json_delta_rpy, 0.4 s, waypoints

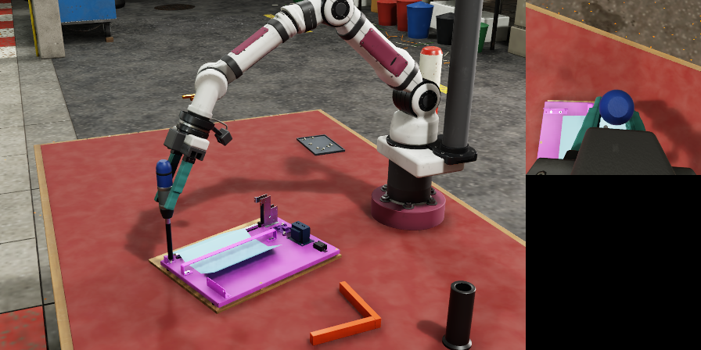R 581 58 922, 46 12 -88, 27 -96 1, 30. Camera 795 1218 1456, -31 -87 -38, -94 34 -2

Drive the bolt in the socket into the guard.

{"arm": {"position": {"x": -1.8, "y": -2.0, "z": 0.8}, "rotation": {"roll": 0.0, "pitch": -0.1, "yaw": 0.0}, "grip": 0.00}}
